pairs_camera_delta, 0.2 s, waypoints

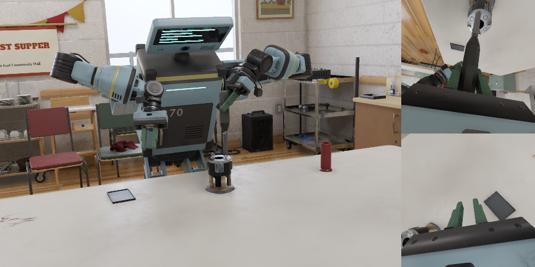R -172 41 1400, -1 89 -46, -99 5 11, 23. L 73 -92 1439, -63 77 -11, 36 16 -92, 32. Base. Camera 1247, -5 -98 -20

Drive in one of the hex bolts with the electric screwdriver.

R: position x=+0 y=+0 z=-1 rotation rx=+0.0 ry=+0.0 rz=+0.0 | L: position x=+0 y=+7 z=+1 rotation rx=+0.4 ry=+0.1 rz=-0.3 grip=-32 | base forward=+0 left=+0 turn_left=+0.0
